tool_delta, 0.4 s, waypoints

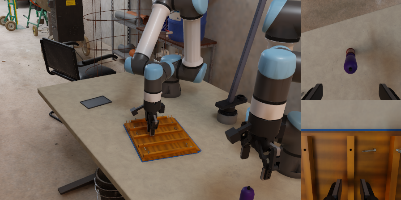R 32 737 1262, 0 100 0, -31 0 95, 30. L 286 493 683, 0 100 0, -30 0 95, 84. Camera 1547, 2 43 90, 100 -4 0

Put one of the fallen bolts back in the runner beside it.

R501499460500500500536 L500500500
